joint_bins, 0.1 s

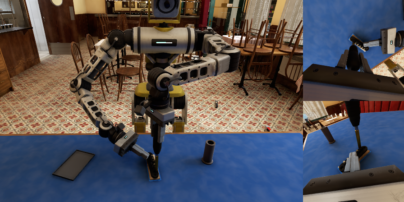R joints 13 44 -50 92 -47 20 -100, 429 -90 51, 48 82 -30, 86 -50 0, 0. L joints 87 0 -95 66 89 -84 -173, 484 -50 187, 0 -1 -100, -85 -52 0, 31. Torso joints 451. Base. Camera 1024 -98 588, -90 4 -44, 4 100 2

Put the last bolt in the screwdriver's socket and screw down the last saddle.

142 134 110 133 120 117 146 7 128 127 127 127 129 129 127 0 127 128 128 128
